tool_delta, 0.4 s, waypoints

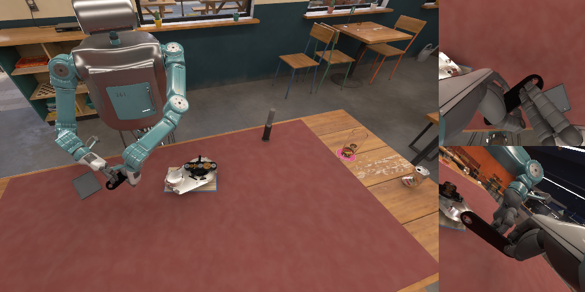R -439 702 500, 36 91 -20, 73 -41 -55, 0, tips 16 42 123, 23 57 125, 6 58 125. L -416 712 531, -80 42 43, -37 -91 20, 30, tips 16 -17 108, 16 -79 108, 6 -45 63. Base. Camera 850, 0 71 70, 100 -1 0

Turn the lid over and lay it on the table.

R500500500500500500499t502512495i499492497m500496498 L500500483500500500500t500499500i500500500m500500501 B500500500
